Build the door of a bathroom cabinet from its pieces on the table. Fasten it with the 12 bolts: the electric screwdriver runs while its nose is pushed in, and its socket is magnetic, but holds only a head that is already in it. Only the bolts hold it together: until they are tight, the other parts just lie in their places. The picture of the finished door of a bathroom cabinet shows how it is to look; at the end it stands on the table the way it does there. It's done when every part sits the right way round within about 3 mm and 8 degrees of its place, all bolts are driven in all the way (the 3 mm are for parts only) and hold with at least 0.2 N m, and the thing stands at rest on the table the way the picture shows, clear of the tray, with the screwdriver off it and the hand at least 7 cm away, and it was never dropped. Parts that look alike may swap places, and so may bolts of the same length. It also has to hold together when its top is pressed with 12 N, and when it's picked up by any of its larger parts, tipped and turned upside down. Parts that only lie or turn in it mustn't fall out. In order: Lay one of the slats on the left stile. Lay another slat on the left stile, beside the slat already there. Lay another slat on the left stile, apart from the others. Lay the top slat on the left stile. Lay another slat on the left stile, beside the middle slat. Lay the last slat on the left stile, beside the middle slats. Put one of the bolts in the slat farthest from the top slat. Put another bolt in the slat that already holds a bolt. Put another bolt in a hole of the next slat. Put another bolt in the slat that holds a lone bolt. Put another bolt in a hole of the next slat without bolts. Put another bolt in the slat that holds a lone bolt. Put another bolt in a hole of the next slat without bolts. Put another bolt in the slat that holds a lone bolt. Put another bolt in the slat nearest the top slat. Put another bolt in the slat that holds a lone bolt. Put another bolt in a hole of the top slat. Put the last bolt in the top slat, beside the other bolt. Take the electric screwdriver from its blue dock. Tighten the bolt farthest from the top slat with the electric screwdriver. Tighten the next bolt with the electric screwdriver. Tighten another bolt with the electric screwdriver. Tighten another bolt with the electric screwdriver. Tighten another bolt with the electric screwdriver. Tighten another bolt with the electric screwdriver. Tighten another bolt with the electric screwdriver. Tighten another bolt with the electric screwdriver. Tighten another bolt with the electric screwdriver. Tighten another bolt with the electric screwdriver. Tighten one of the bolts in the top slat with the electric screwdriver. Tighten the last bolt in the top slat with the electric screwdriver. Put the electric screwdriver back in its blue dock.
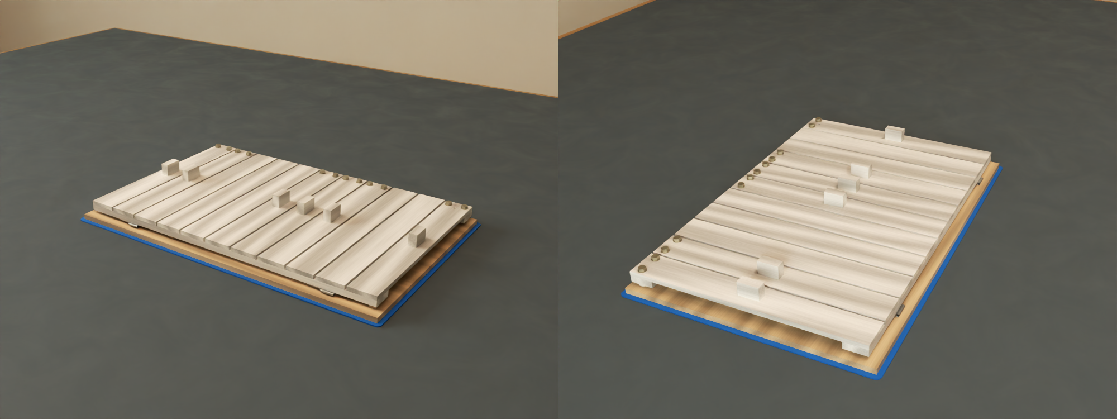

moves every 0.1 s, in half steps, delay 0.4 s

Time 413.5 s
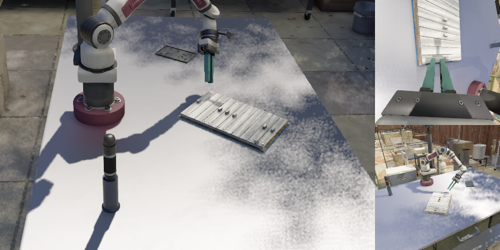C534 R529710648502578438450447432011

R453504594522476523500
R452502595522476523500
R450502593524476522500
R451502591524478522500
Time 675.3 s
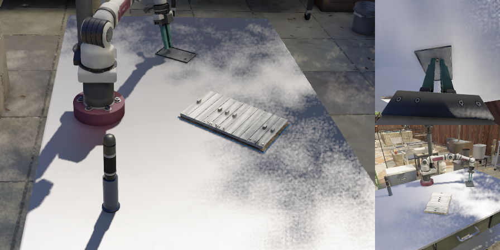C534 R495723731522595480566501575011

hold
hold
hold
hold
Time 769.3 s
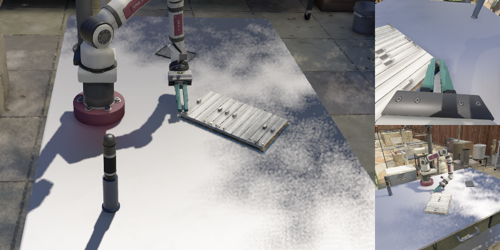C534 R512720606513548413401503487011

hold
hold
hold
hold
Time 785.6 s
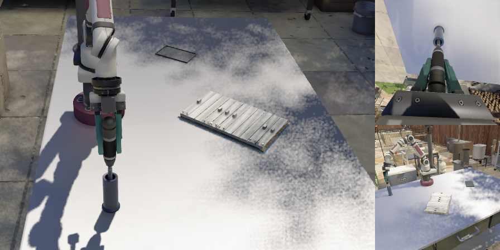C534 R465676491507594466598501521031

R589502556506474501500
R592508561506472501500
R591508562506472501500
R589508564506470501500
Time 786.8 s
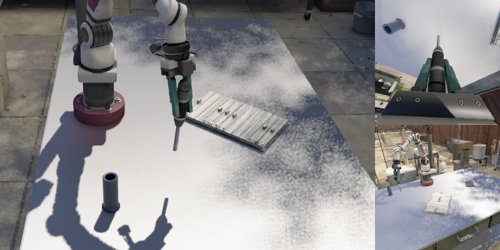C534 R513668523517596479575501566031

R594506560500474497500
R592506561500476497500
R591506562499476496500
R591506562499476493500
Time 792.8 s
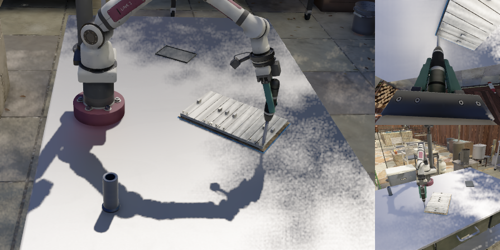C534 R577687564533594490529500596031

hold
hold
hold
hold
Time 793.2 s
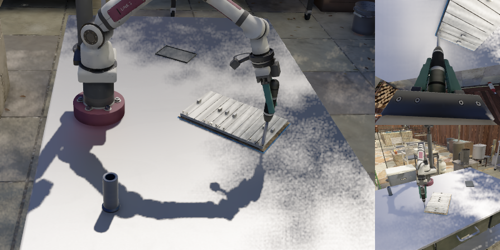C534 R577687564533594490529500596031

R500500500
R500504500
R500508500
R500512500
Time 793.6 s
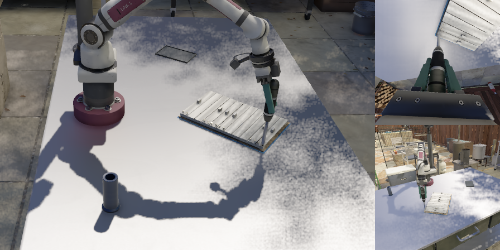C534 R577687564533594490529500596031

R500512500
R500512500
hold
hold
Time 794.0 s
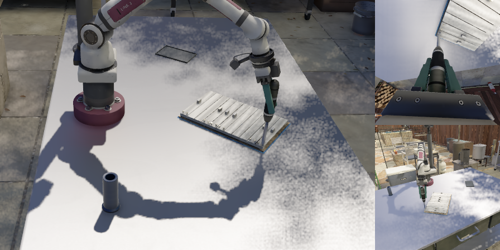C534 R577688564533594490528500596031

hold
R500508500
hold
hold
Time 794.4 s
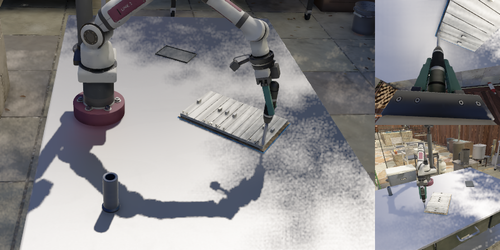C534 R577689564533594490528500596031

hold
hold
hold
hold
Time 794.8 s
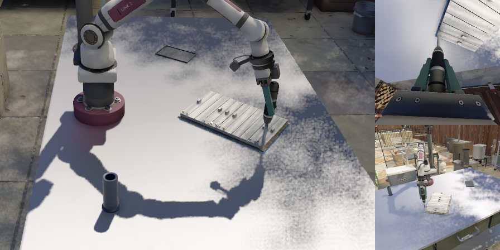C534 R577689564533594490528500596031

hold
hold
hold
hold
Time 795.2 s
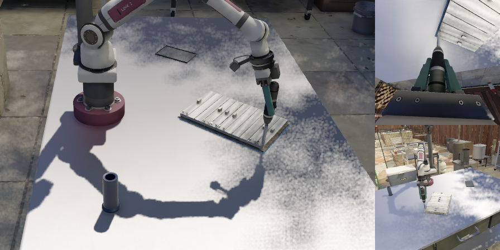C534 R577689564533594490528500596031

R500508500
hold
hold
hold
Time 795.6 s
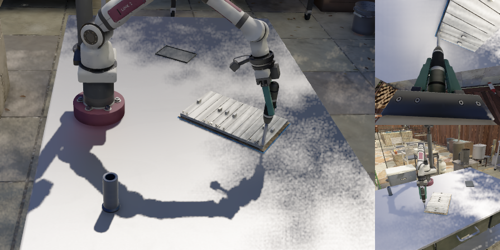C534 R577689564533594490528500596031

hold
hold
hold
hold
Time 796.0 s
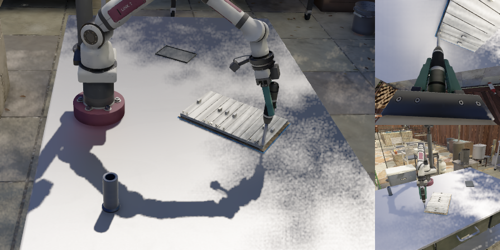C534 R577689564533594490528500596031

R500508500
hold
hold
hold
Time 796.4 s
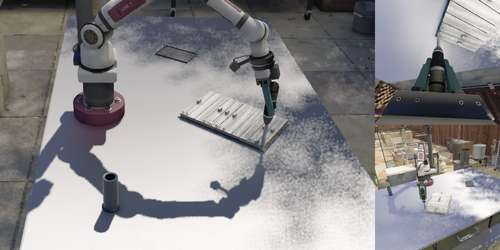C534 R577689564533594490528500596031

hold
hold
hold
hold
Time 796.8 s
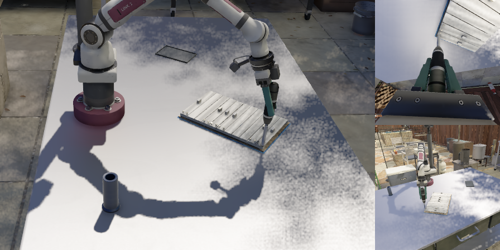C534 R577689564533594490528500596031

hold
hold
hold
hold
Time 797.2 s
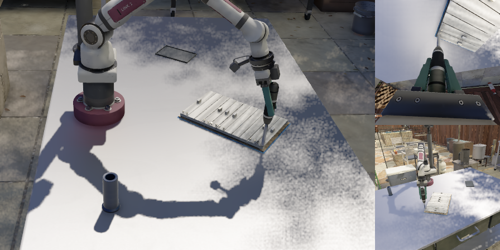C534 R577690564533594490528500596031

hold
hold
hold
hold
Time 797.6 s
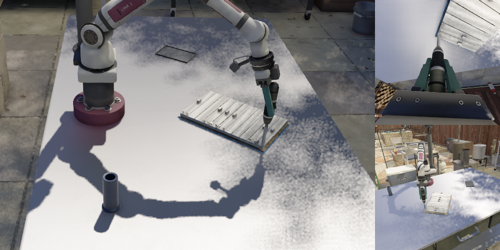C534 R577690564533594490528500596031

hold
hold
hold
hold
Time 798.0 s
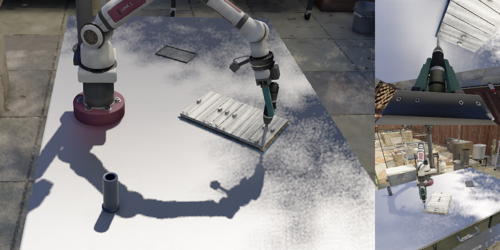C534 R577690564533594490528500596031

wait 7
R500498500
R500488500
R500482500
R496474501
R490480506
R483492511
R485500510
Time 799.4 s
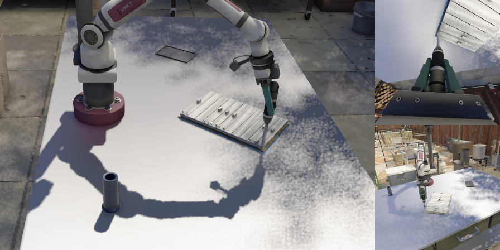C534 R577688564533594490528500596031

R490506506
R495508504
R498508501
hold
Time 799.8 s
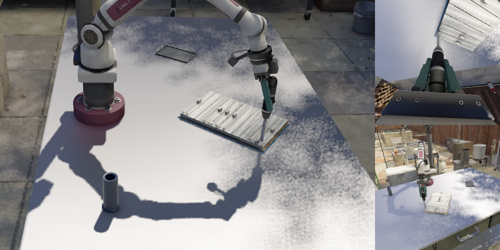C534 R574685565533594490528500596031

hold
hold
hold
hold
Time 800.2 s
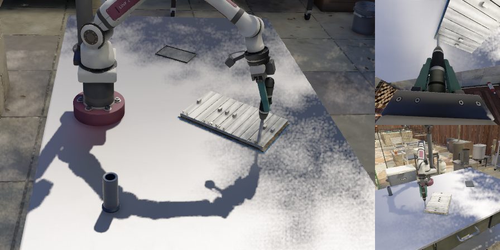C534 R573687566533594490529500596031

hold
hold
R500500500
R500504500
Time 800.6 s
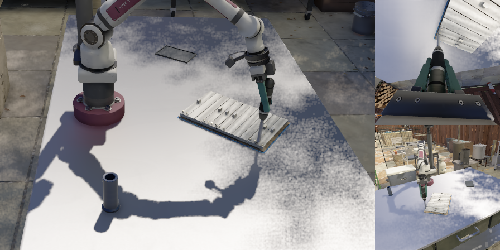C534 R573687566533594490529500596031

R500508500
R500512500
R500512500
R500512503
R500512500
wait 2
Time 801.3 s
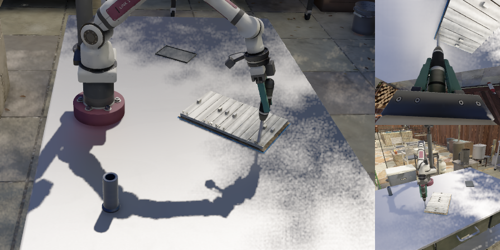C534 R573688566533594490528500596031

hold
hold
hold
hold
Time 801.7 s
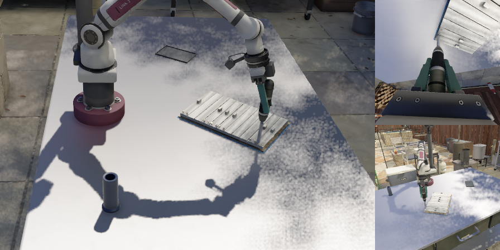C534 R573689566533594490528500596031

hold
hold
R500508500
hold
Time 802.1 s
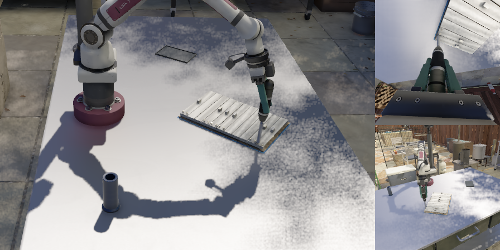C534 R573689566533594490528500596031

hold
hold
R500508500
hold
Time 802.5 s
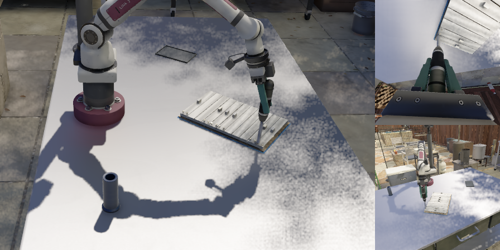C534 R573689566533594490528500596031

hold
hold
hold
R500508500
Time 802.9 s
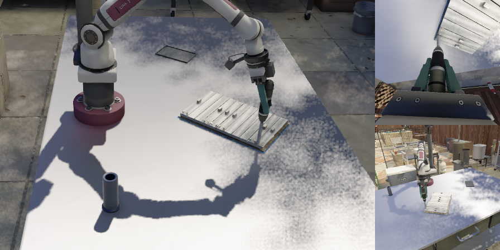C534 R573689566533594490528500596031

hold
hold
R500508500
hold
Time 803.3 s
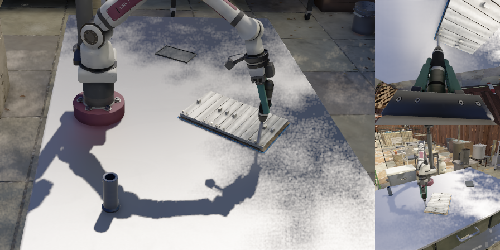C534 R573689566533594490528500596031

hold
R500508500
hold
R500508500
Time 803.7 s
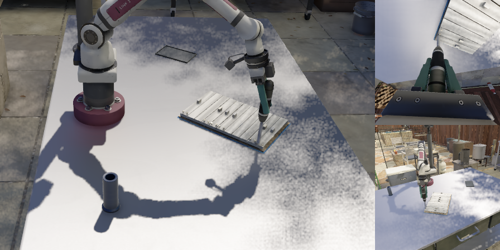C534 R573689566533594490528500596031

hold
hold
hold
R500508500
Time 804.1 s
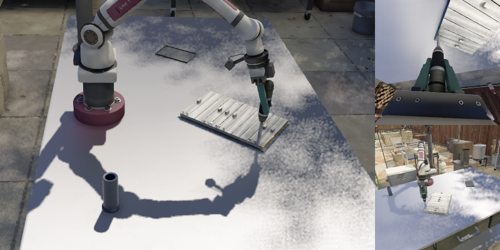C534 R573689566533594490528500596031

hold
hold
hold
hold
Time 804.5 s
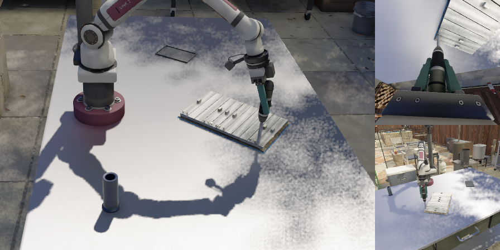C534 R573689566533594490528500596031

hold
hold
hold
hold
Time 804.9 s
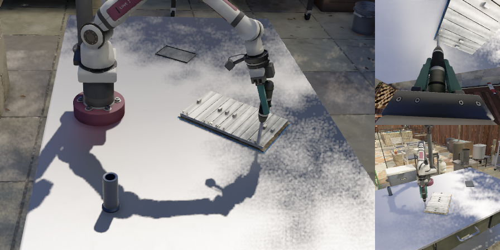C534 R573690566533594490528500596031

hold
hold
hold
hold
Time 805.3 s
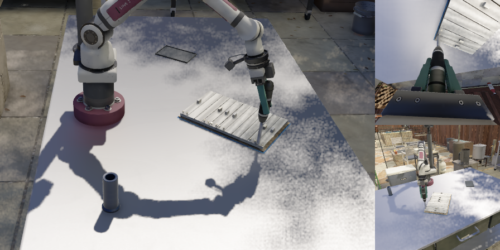C534 R573690566533594490527500596031

hold
hold
hold
hold
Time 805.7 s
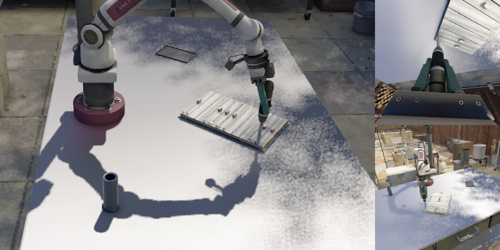C534 R573690566533594490528500596031

hold
R500506500
R500498500
R500488500
R497482503
R493474504
R490484506
R488498507
R492506506
R497508503
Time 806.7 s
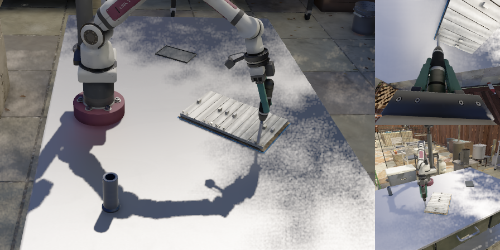C534 R573687566533594490529500596031

R498506501
hold
hold
hold
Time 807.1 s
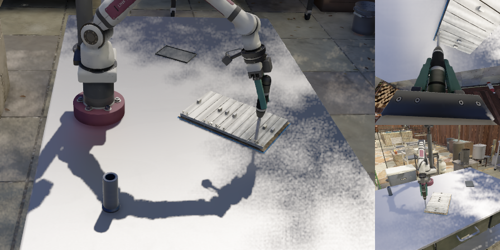C534 R571687568533594490528500596031

hold
hold
hold
R500500500
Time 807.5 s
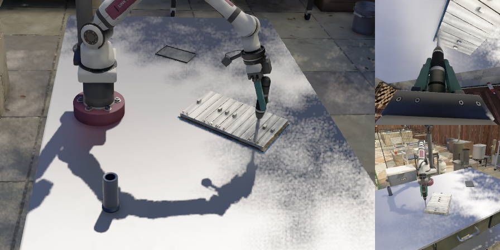C534 R571687568533594490528500596031

R500504500
R500508500
R500512500
R500512500
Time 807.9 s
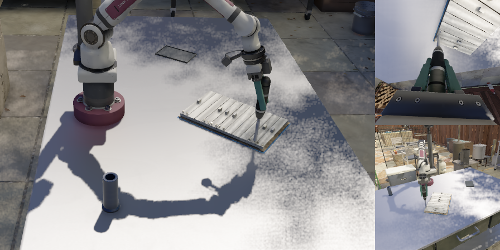C534 R571687568533594490528500596031

R500512500
hold
hold
hold
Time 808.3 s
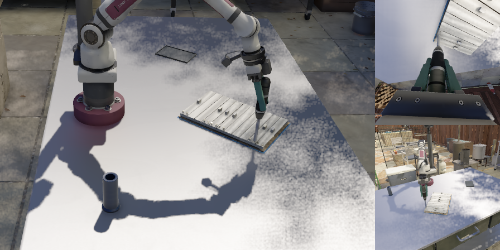C534 R571688568533594490528500596031

hold
R502508499
hold
hold
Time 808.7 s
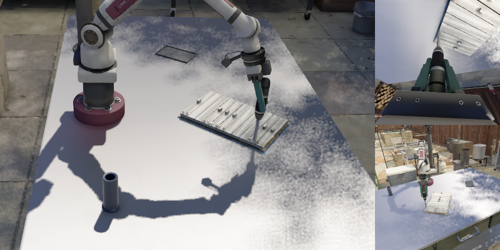C534 R571688568533594490529500596031

hold
R500508500
hold
hold
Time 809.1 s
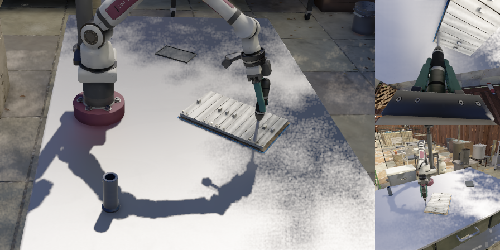C534 R571689568533594490529500596031

hold
hold
hold
hold
